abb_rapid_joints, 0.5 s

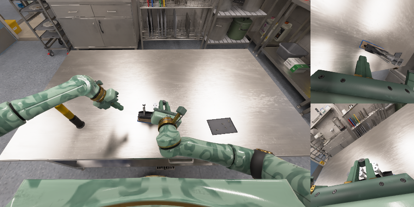R joints 29 21 -76 115 -11 -98 128, 438 -39 969, 95 4 -31, -7 -94 -34, 18. L joints 53 48 -69 94 104 -69 60, 461 177 902, 5 -50 -86, 9 -86 50, 0. Torso joints 404. Base. Head 0 55. Camera 117 0 1431, 57 0 -82, 0 -100 0
T_ROB_R: MoveAbsJ [28.7,21.4,-76.3,115.1,-11.1,-97.8,128.5], vmax, fine, tool0;
T_ROB_R: g_MoveTo 17.7;
T_ROB_L: MoveAbsJ [53.1,48.1,-69.4,93.9,104.1,-69.3,60.4], vmax, fine, tool0;
T_ROB_L: g_MoveTo 0.0;
Set_torso [404.4];
Set_base [0.0,0.0,0.0];
Set_head [0.0,54.9];

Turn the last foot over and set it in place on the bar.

T_ROB_R: MoveAbsJ [34.5,6.7,-87.8,91.0,-25.0,-98.2,128.3], vmax, fine, tool0;
T_ROB_R: g_MoveTo 0.0;
T_ROB_L: MoveAbsJ [53.1,48.1,-69.4,93.9,104.2,-69.3,60.3], vmax, fine, tool0;
T_ROB_L: g_MoveTo 0.3;
Set_base [0.0,-0.1,0.0];
